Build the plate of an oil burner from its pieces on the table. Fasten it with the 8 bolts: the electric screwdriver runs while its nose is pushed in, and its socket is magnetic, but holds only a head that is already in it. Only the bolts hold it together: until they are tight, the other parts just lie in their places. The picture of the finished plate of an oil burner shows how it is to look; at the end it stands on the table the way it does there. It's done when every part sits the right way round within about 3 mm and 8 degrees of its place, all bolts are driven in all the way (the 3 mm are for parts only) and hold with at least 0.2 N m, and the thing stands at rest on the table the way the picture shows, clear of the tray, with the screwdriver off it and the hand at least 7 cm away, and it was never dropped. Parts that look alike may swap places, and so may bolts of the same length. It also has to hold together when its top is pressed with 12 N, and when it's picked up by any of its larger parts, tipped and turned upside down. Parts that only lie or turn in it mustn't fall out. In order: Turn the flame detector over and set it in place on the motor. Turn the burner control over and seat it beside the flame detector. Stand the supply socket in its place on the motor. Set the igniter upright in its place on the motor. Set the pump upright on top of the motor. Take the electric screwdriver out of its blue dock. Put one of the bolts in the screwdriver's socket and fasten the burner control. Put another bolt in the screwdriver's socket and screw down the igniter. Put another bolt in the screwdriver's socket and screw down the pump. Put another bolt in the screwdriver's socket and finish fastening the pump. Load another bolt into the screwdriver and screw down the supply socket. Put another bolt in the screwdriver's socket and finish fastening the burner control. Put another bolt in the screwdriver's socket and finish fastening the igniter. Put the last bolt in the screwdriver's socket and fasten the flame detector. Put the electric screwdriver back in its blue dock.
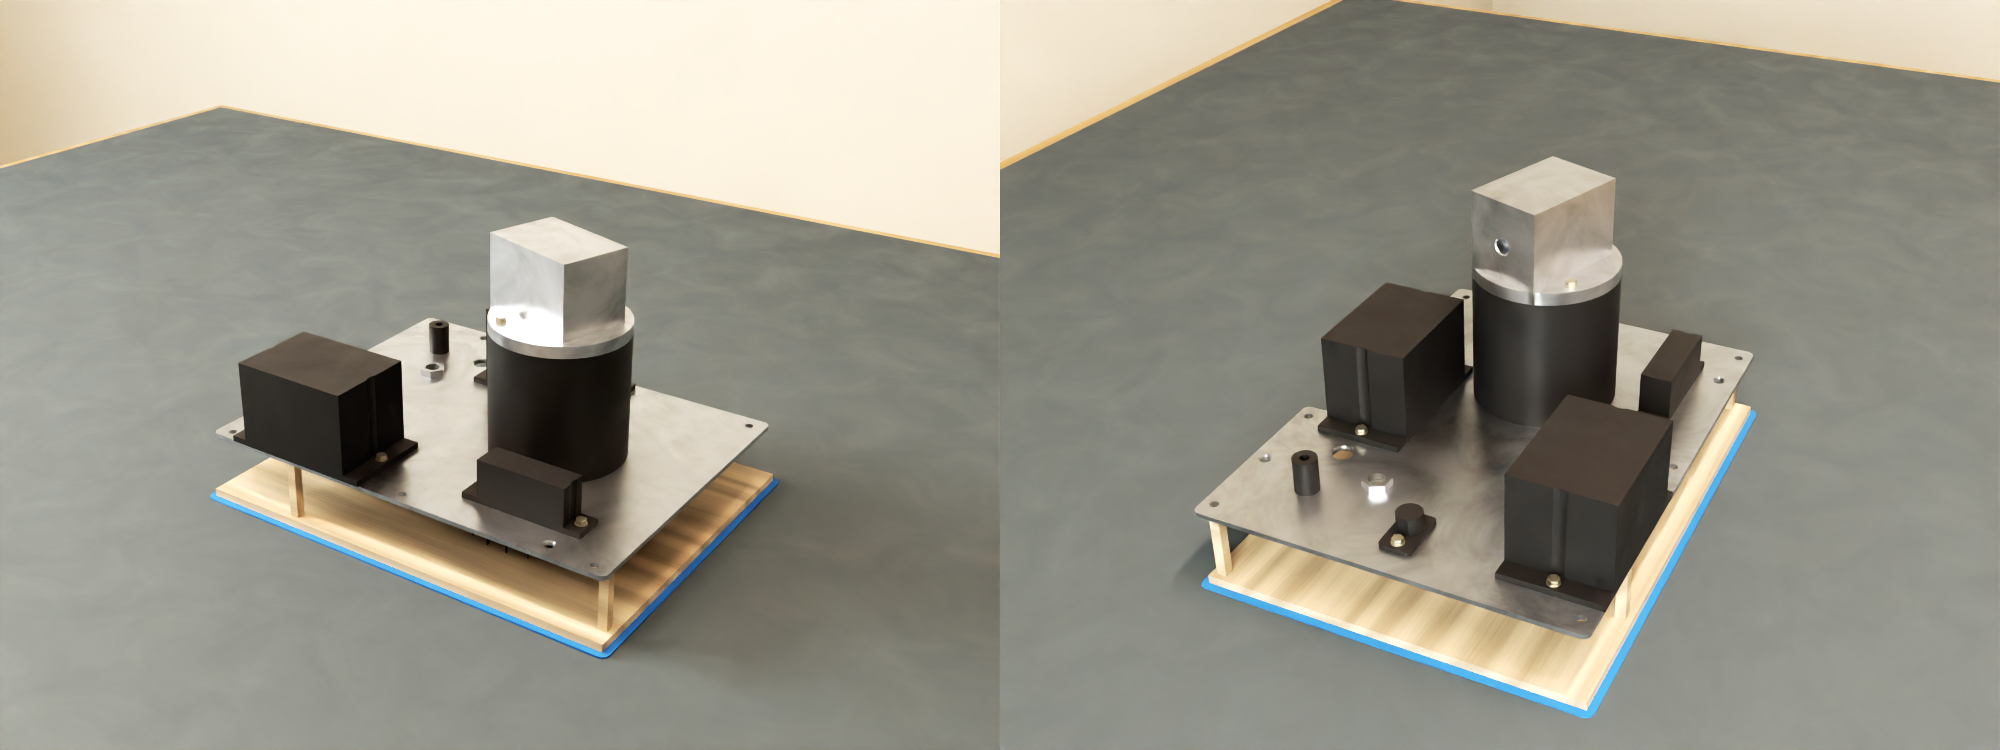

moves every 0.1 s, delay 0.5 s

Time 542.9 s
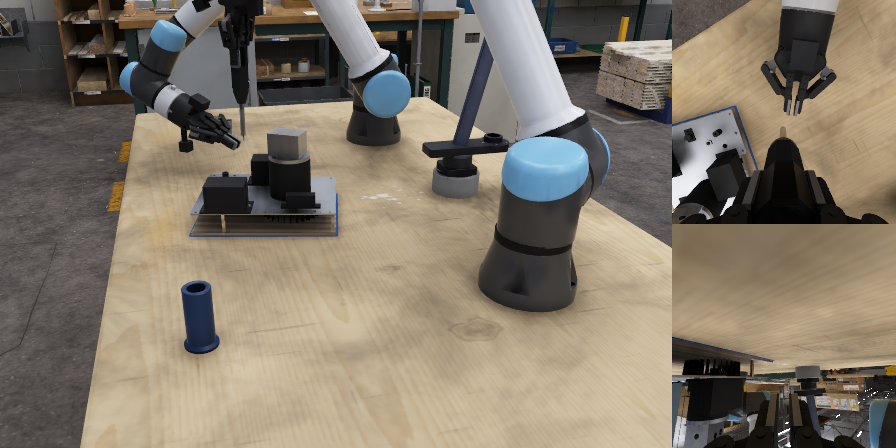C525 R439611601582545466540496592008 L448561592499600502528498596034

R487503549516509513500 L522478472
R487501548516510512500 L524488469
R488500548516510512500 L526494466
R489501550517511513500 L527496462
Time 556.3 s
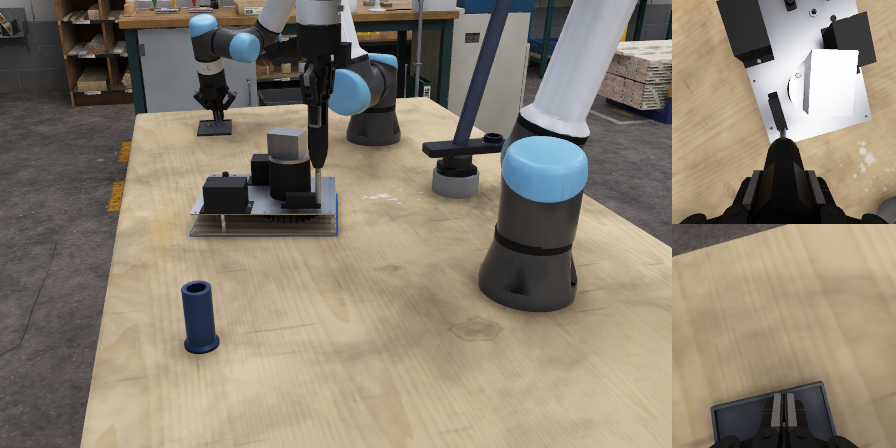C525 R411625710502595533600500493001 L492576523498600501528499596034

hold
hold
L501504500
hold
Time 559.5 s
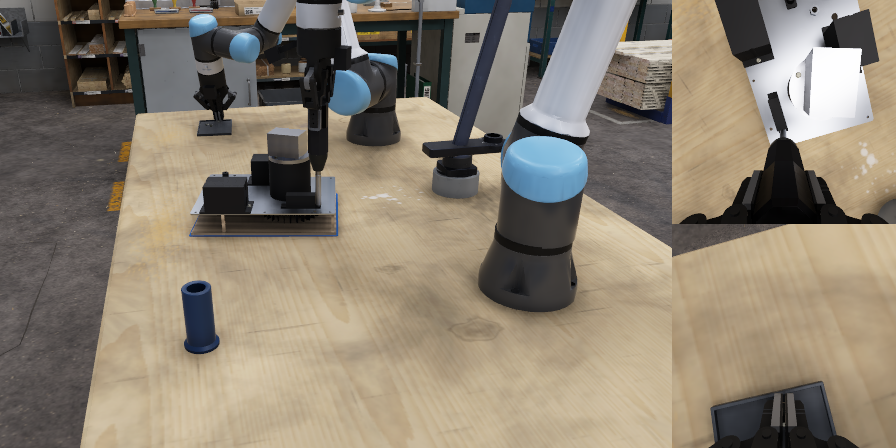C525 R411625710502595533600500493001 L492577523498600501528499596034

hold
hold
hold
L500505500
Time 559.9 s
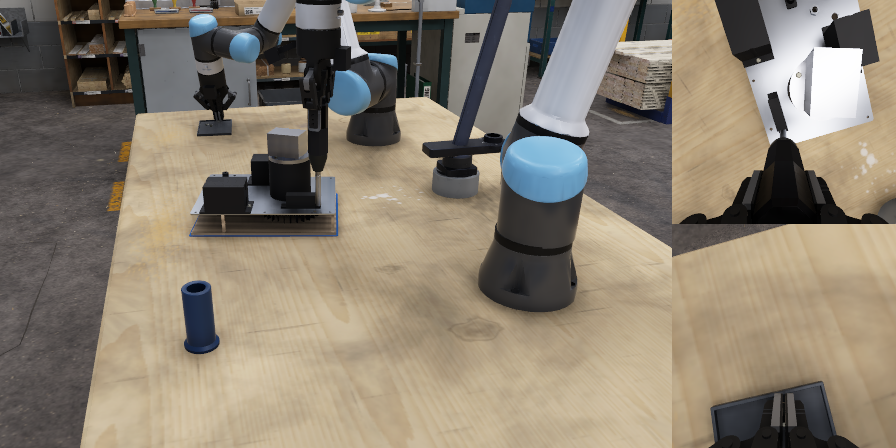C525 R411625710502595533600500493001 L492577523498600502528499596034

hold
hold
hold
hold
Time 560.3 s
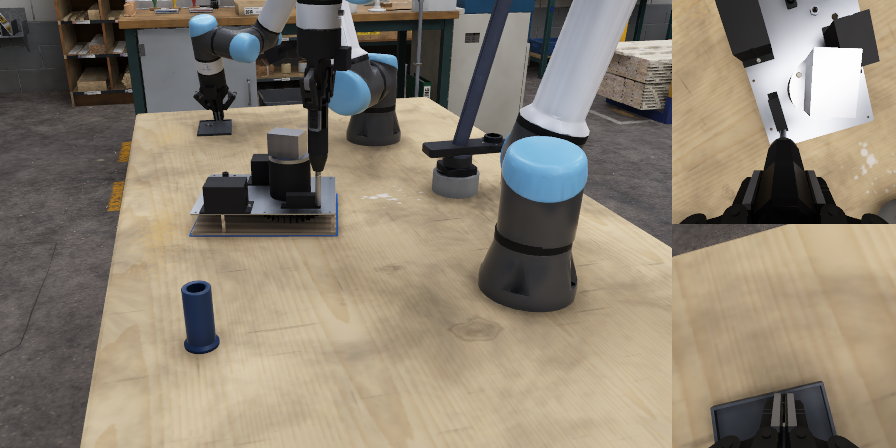C525 R411625710502595533600500493001 L492577523498600502528499596034

hold
hold
hold
hold
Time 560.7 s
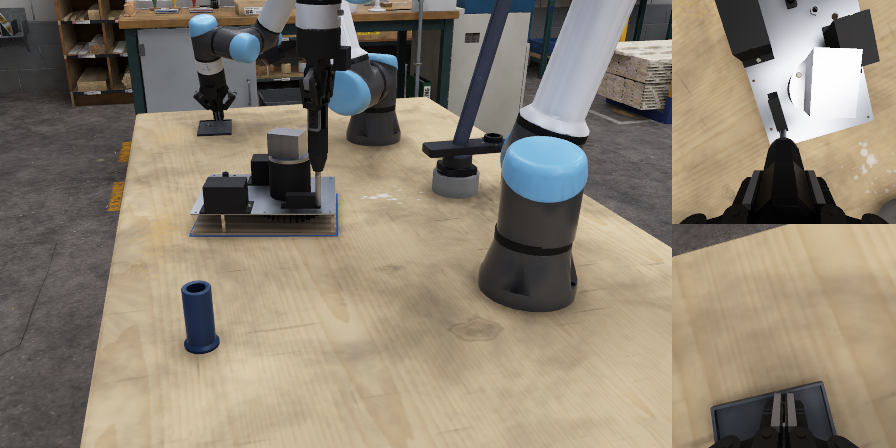C525 R411625710502595533600500493001 L492577523498600502528499596034

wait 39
R501499500 L501503500
R501495499499499499500 L501501499
R501491494498497498500 L501496499
R502489486496495497500 L502490500
R506489475493490494500 L504481502
R509491466490486491500 L503470505
R511493458488484489500 L499462508
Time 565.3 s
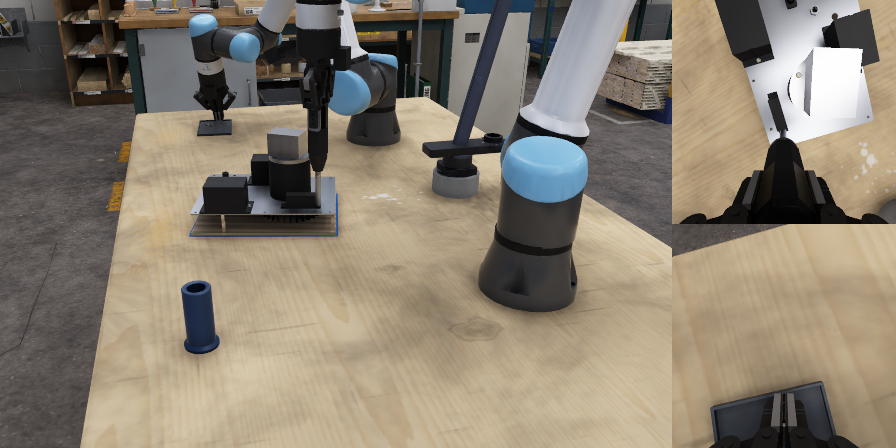C525 R411625710502595532600500493001 L492577523498600502528499596034

R512496453487483488500 L495458510500501500500
R513498451486482488500 L492456512
R514498450485482487500 L490456514500501500500
R513497451484483487500 L490457516500502500500
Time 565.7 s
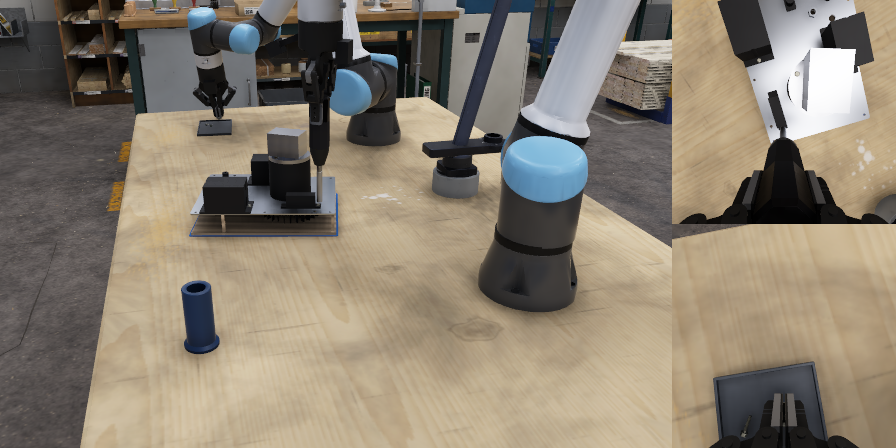C525 R413621704505596527600495502001 L493573523498600501528499596034

R513497452485484488500 L489460517
R513497453485485488500 L485468522501502499500
R513497453485485487500 L480477528501504499500
R513497452485486487500 L477487534500505500500
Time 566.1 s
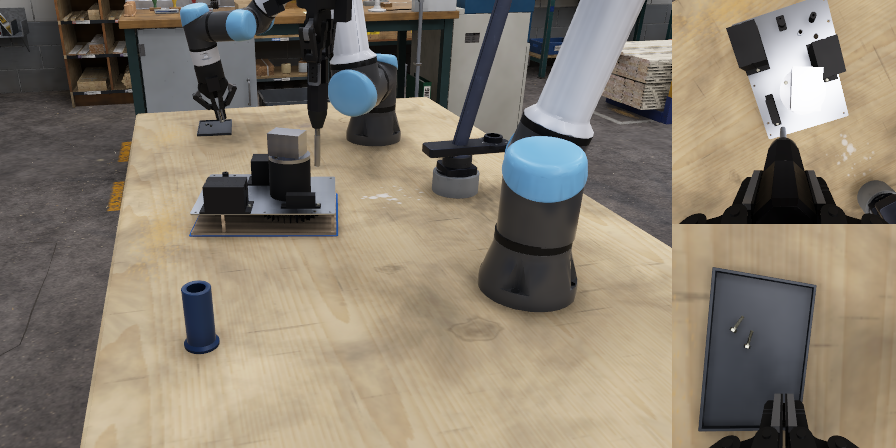C525 R419619682518598510592480534001 L491553528498600501529499596034

R514496450485486487500 L475493540500505500500
R514495451485487488500 L475498543501506500500
R514495452485488488500 L474501542501506500500
R513497453485489487500 L473500541501506500500
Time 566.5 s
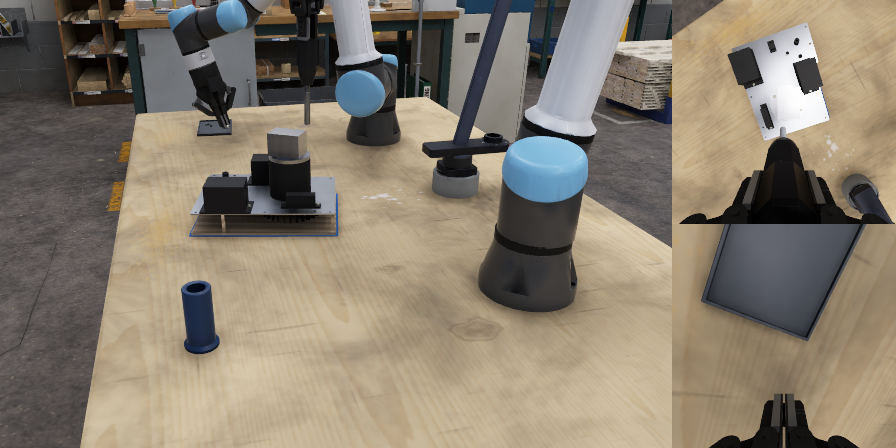C525 R425618661535594495577474559001 L485538536498600502532499595034

R513499453485489487500 L472499541501506500500
R513499453486490487500 L473498540501506500500
R513499452486491487500 L473499540501506500500
R512499451487492487500 L476504538501505500500
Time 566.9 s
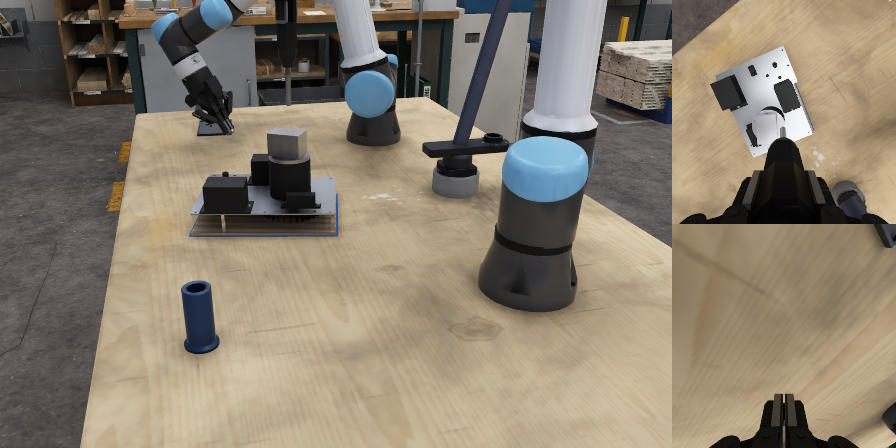C525 R431616640553584486557477578001 L475535554499600501540499592034

R511497451487492487500 L478509535501505501500
R511497455488493488500 L481520531500504501500
R510499462490495490500 L483529526500503500500
R508500473493497493500 L486537523501502500500
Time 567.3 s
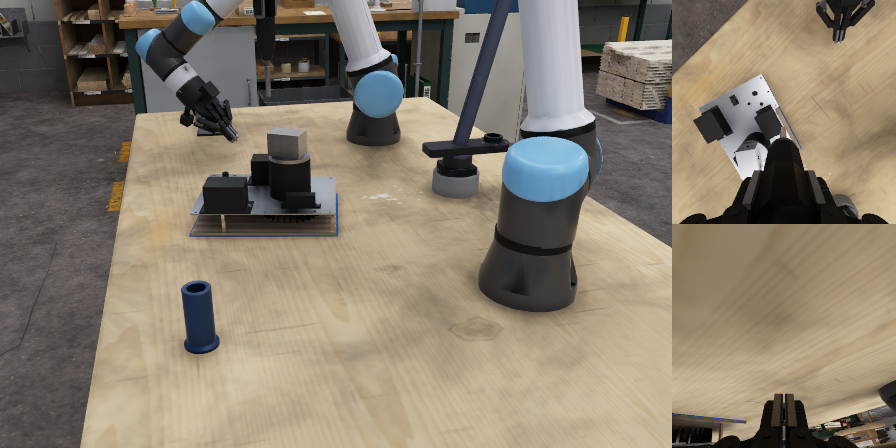C525 R437615619570569481540485591001 L463535572499600501548499588034

R505500485496499495500 L489540519501501500500
R502500494 L491538514
L493535510500501500500
L496528505
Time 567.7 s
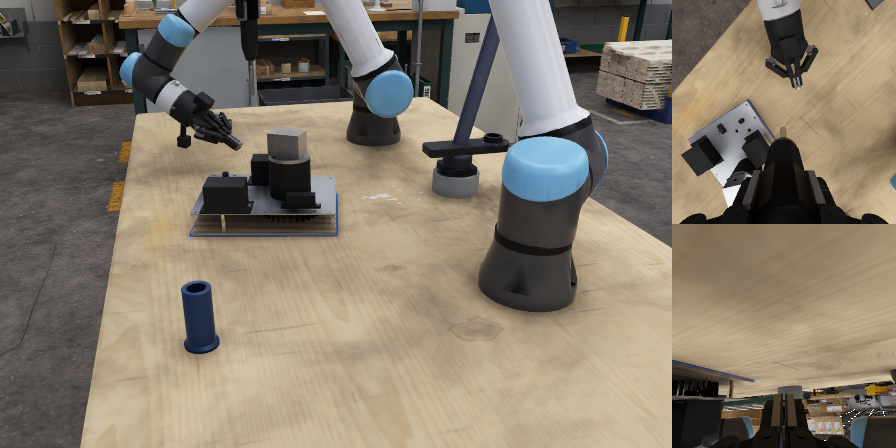C525 R441613601582554480528494596001 L454540585499600501553499585034

R500501500499500500500 L498521502
L500512500
R500500500 L501506499
hold
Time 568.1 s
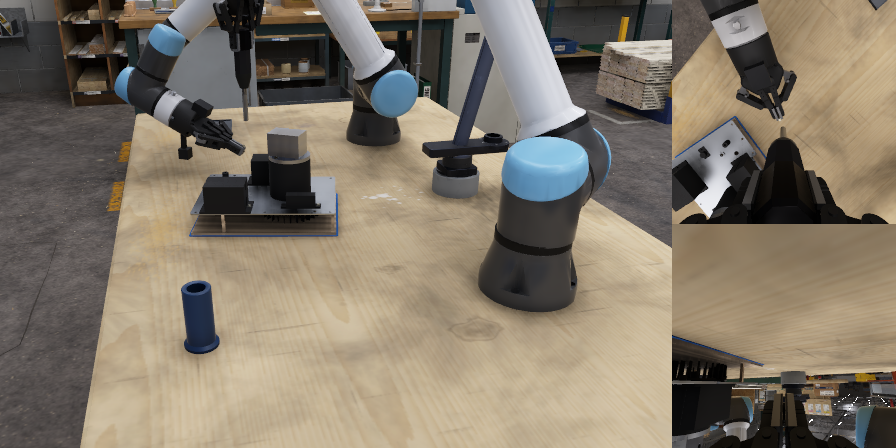C525 R444613593586546479525499597001 L448559594500600502555499583034

hold
hold
L500499500
hold
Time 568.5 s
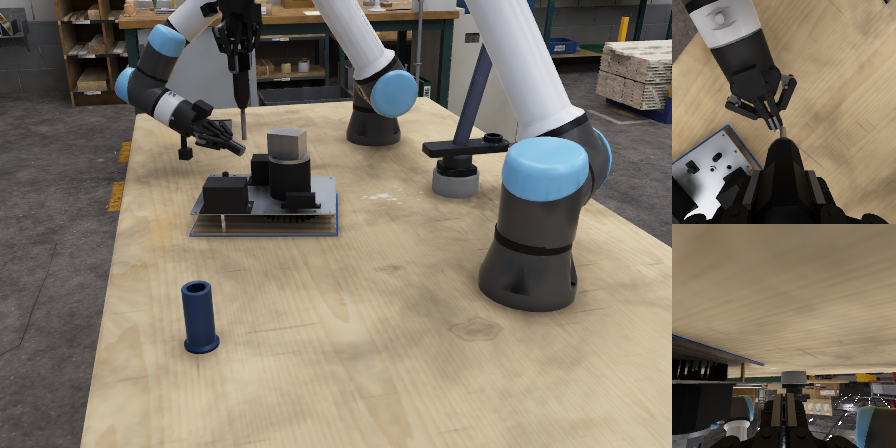C525 R444613593586546478525499597001 L448567596499600502556499583034

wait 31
L500499498
L499499496
L499500494
L499501493
L499501495
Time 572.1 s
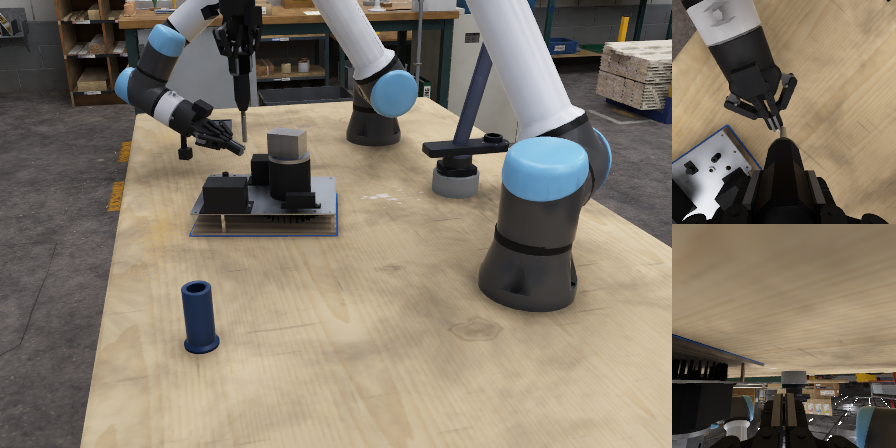C525 R444613593586546478525499597001 L448568595499600502556499583034

R500499500
L500500499
hold
hold
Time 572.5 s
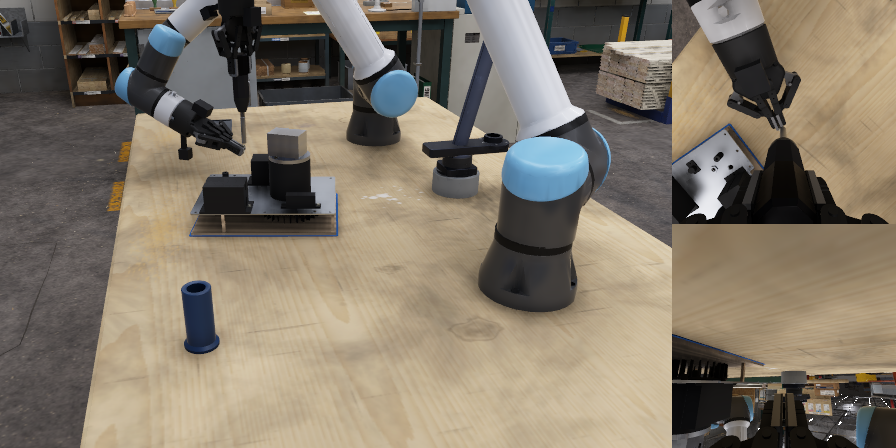C525 R444613593586546478525499597001 L448568593499600502556499583034

hold
hold
hold
hold
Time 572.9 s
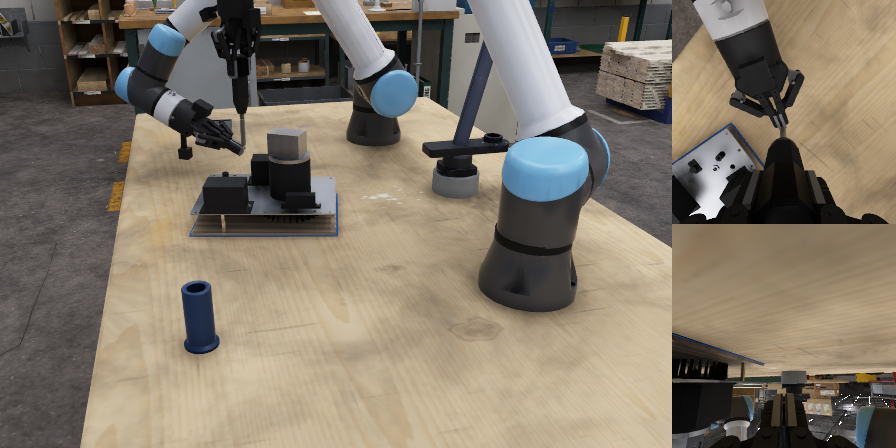C525 R444613593586546478525499597001 L447569592499600502556499583034

hold
hold
hold
hold
hold
hold
hold
hold
L500500500
hold
hold
L500500500
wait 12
R500500500500500499500
hold
hold
hold
hold
hold
hold
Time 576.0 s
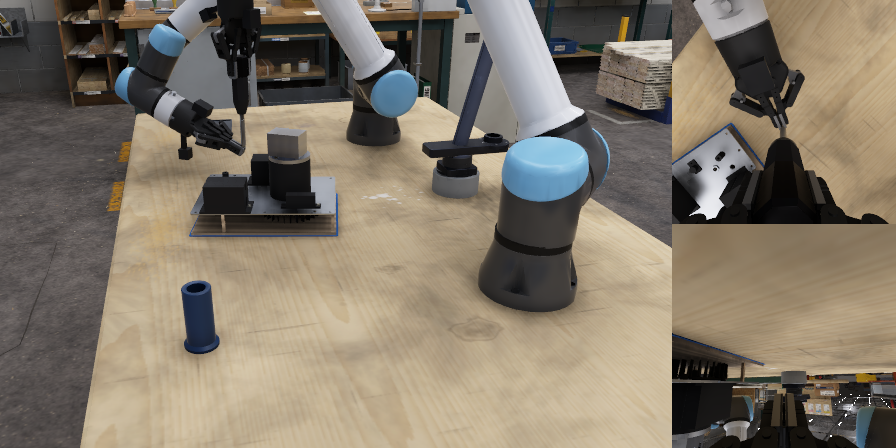C525 R444613593586545478525499597001 L447569592499600502556499583034

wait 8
L500500500500504501500
L500500500500511501500
R500499500 L500499500500515500500
L500499500500517500500
L500500500500517500500
L500500500500517500500
L500500500500517500500
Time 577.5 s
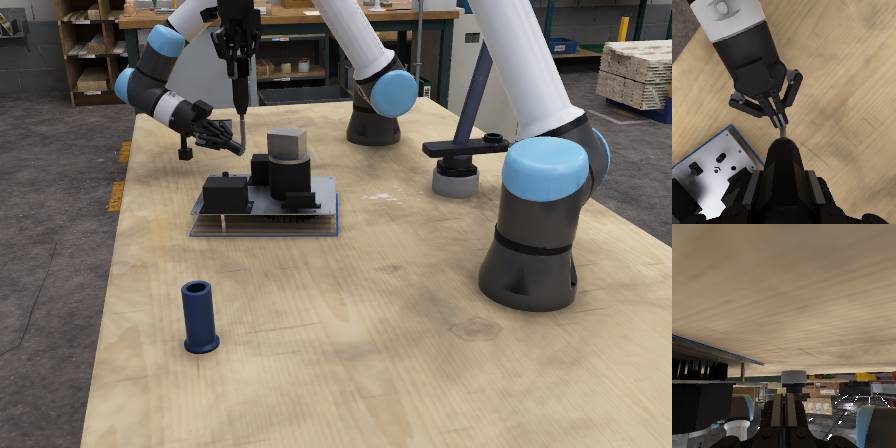C525 R444613593586545478525499597001 L447569592499600502562499579034

L500500501500517500500
L500500501500517500500
L500499500500518500500
L500498500501517500500
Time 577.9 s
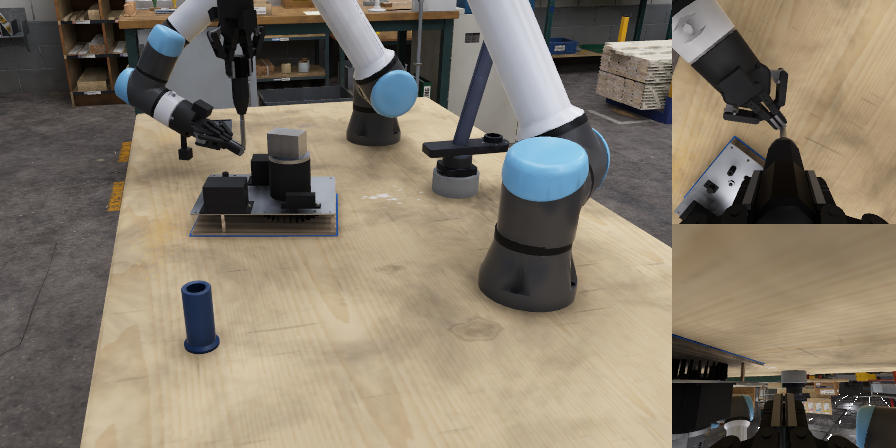C525 R444613593586545478525499597001 L447569592500600502580499560034

L500498500501517500500
L500499501500517500500
L500499501500517500500
L500498500501517500500
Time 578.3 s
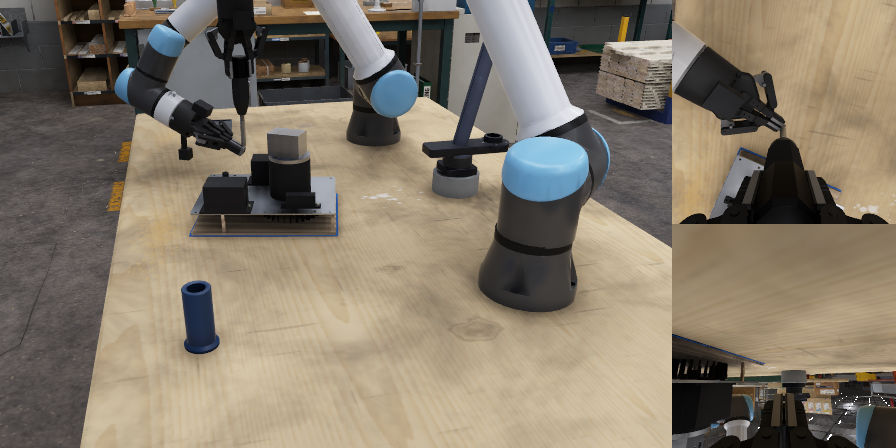C525 R444613593586545478525499597001 L447569593500600501592499540034

L500498500501518500500
L500498500500517500500
L500499500500517500500
L500499500501518500500
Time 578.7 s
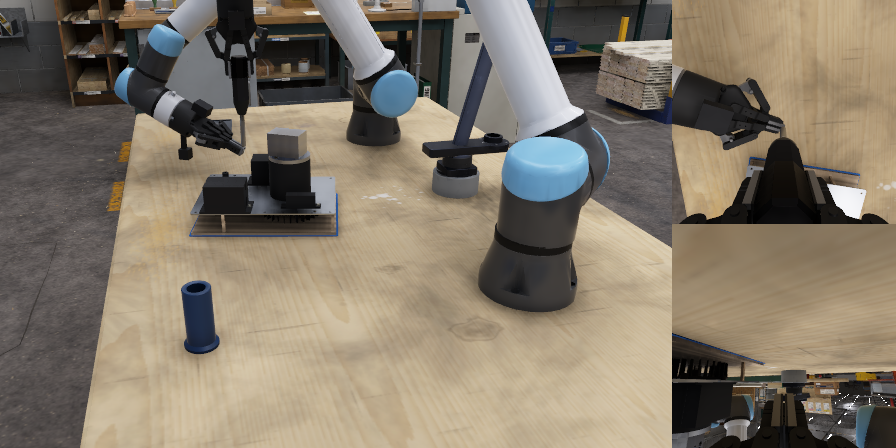C525 R444613593587545478525499597001 L447569593500600501599500515034

L500498500501517500500
L500498501500510500500
L500499501500496500500
L500500500501485500500
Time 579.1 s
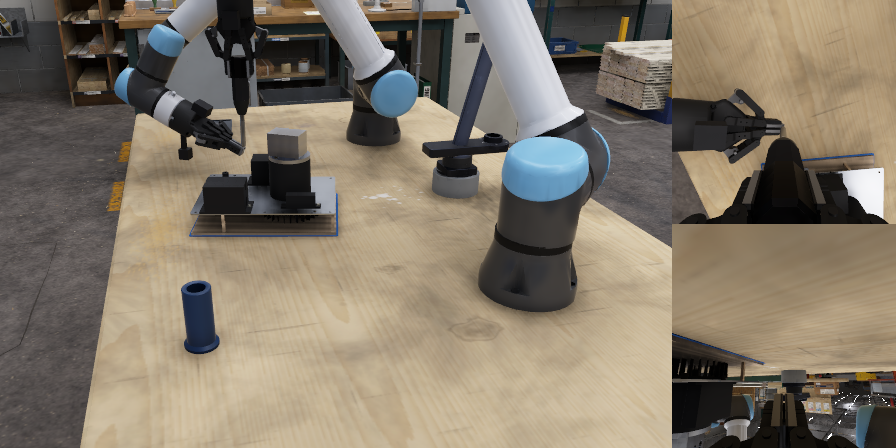C525 R444613593587545478525499597001 L447569593500600501599500485034

L500499499501482500500
L500499500500482500500
L500499500500482500500
L500499500500485500500
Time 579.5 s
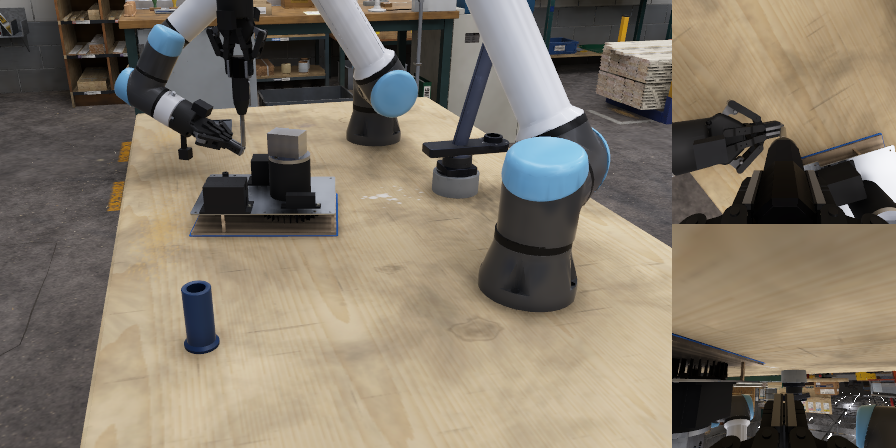C525 R444613593587545478525499597001 L447569593500600500596500473034

hold
hold
hold
hold
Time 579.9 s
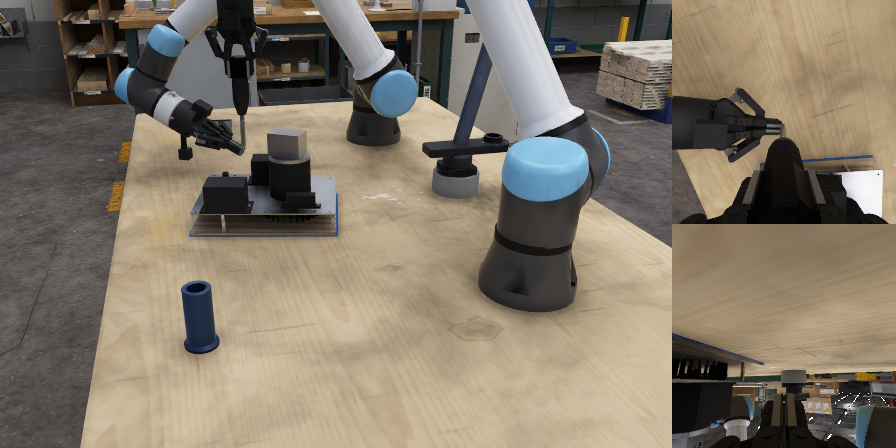C525 R444613593587545478525499597001 L447569593500600501600500497034

L500499500501500500500
hold
hold
hold
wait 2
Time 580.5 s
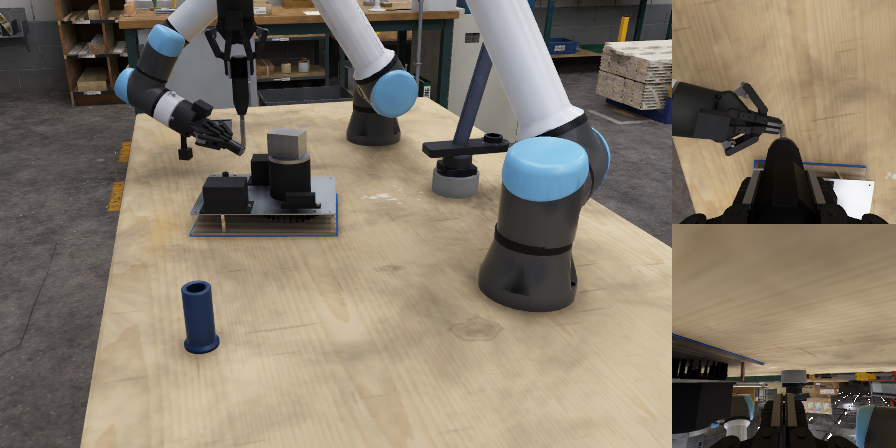C525 R444613593587545478525499597001 L447569593500600501600500507034

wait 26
R500500500500500500503
hold
hold
hold
hold
hold
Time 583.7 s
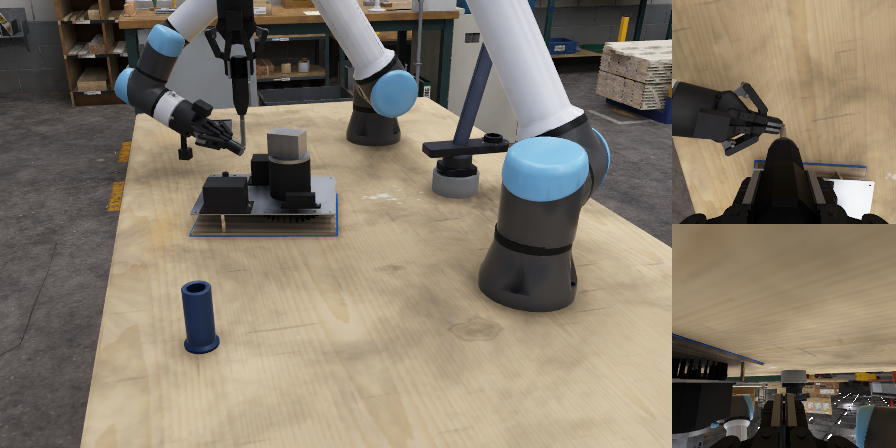C525 R444613593587545478525499597001 L447569592500600501600500507034

R499499501 L500498500
R495498503 L500494499
R492496507502501501500 L500490498
R488496514505502503500 L499487492
R485496522508503505500 L498487484
R483497533512504507500 L496489473
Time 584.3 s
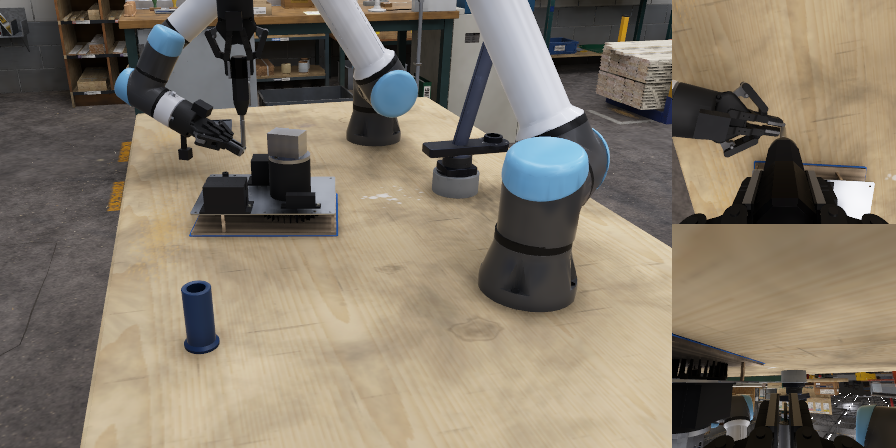C525 R444613593587545478525499597008 L447569593500600502600500507034

R483499540515506509500 L494493464499500499500
R483501545517508510500 L492497458
R483503547519509511500 L492499456
R484502546519509511500 L493500457500500499500
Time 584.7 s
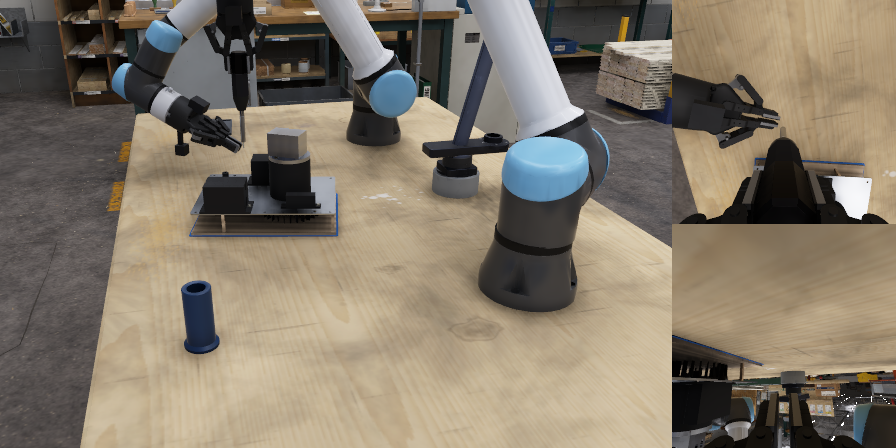C525 R440612597585548479526496596008 L447566591500600502600500507034

R485501545519510512500 L494500457
R485500545520511512500 L494498456
R485500544520512512500 L494497455
R484501545520514513500 L493498453499500499500
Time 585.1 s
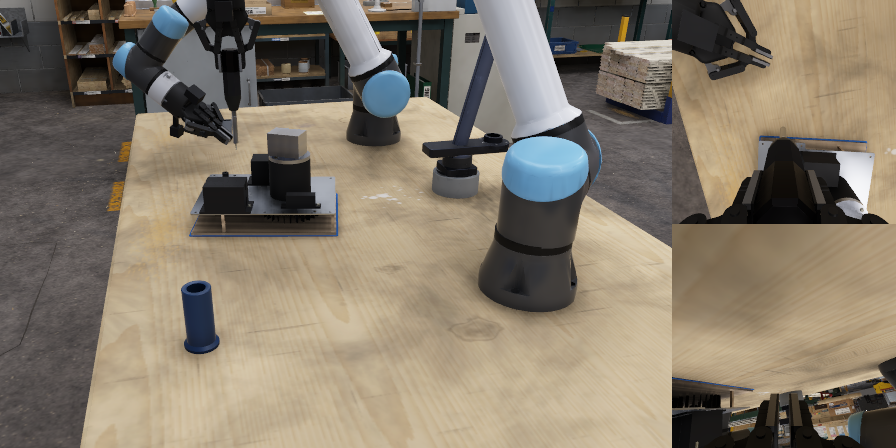C525 R432612616575564484538478590008 L444564574501600501600499507034

R485501545519515513500 L491499453
R485502546519515513500 L491499454500499499500
R484502548520516514500 L492499455
R483502549520517514500 L493501460
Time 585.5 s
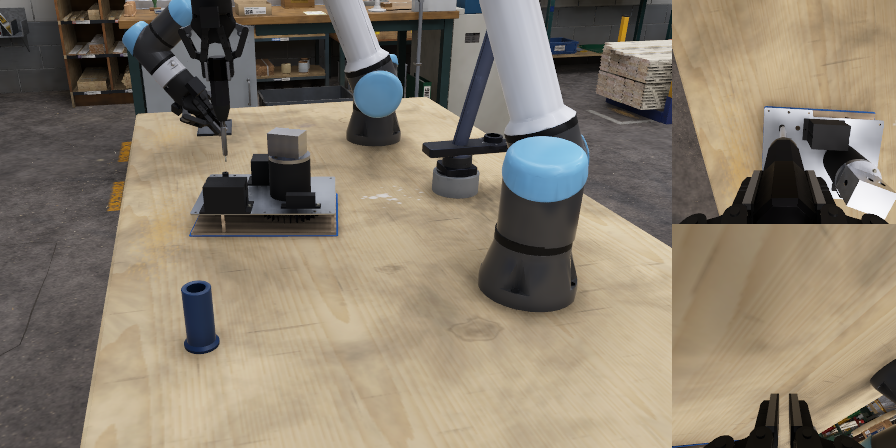C525 R425612636561579493557462573008 L441564554502600502600498507034

R483501548519518514500 L494505469
R484501548519519514500 L496508479
R486501546518519515500 L500509489
R486501547518520516500 L501507495
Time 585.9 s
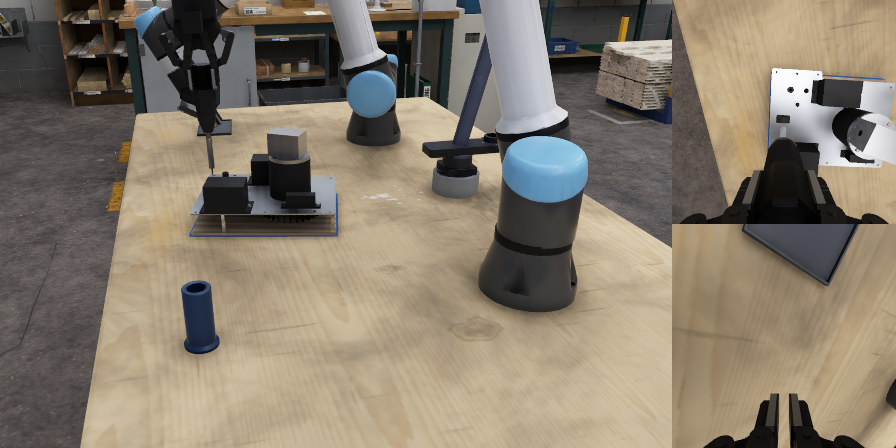C525 R418613656545589504579458545008 L438564533503600502600497507034

R487501547518520515500 L501504499
R488504542516518514500
R489506535514515512500
R492508525511511509500 L500499500500500499500
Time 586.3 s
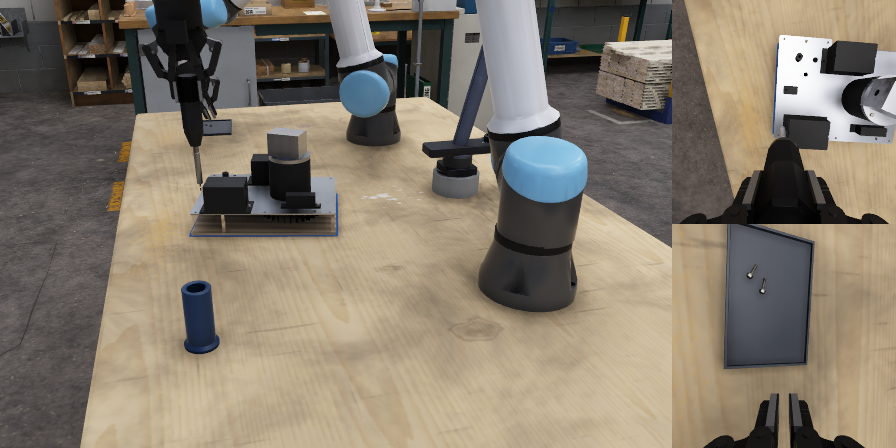C525 R411614677530594519594468510008 L436567521503600501600497507034

R495510516507507506500
R498510507
R499507502
R500504500501500501500
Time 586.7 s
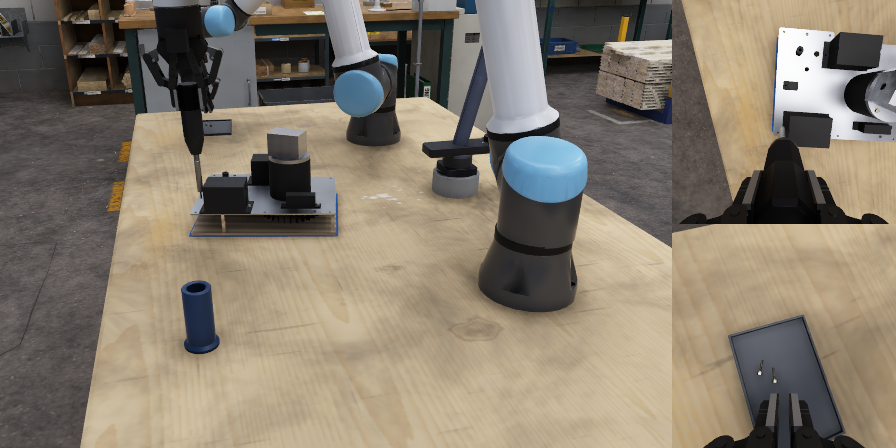C525 R406615696518592535597490477008 L436569521503600501600497507034

R500502500
hold
hold
hold
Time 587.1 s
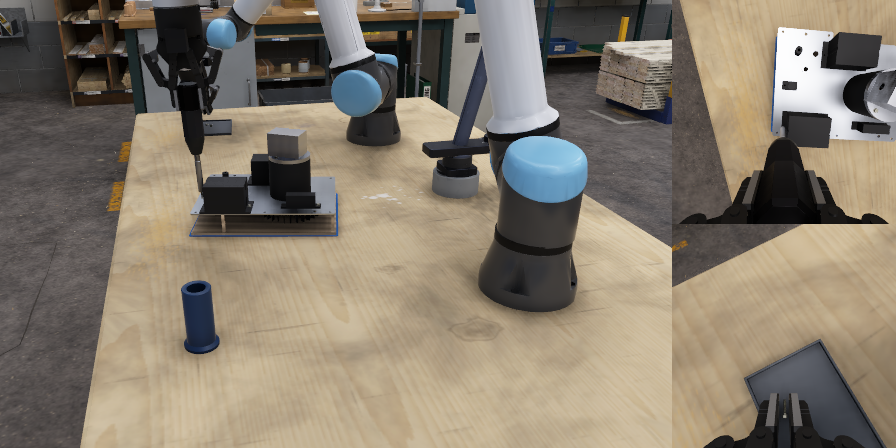C525 R404618702515590541595499468008 L436569521504600501600496507034

hold
hold
hold
hold
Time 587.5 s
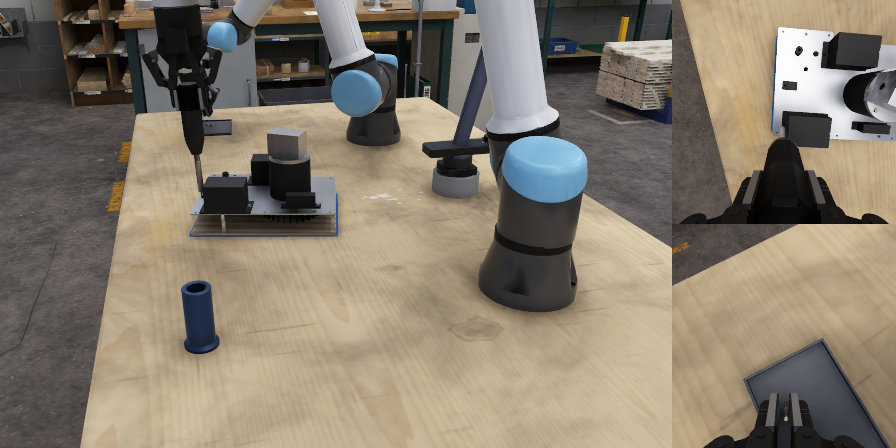C525 R404619702514590542595500468008 L436569521504600501600496507034

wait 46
R500501500499500500500
R501505500496501501500 L500501501
R501509500494502502500 L500504501
R501511499493502503500 L501506501
R501512499493501503500 L502507501
R501509500 L502505500
R500505500 L501502500
R500503500499500500500
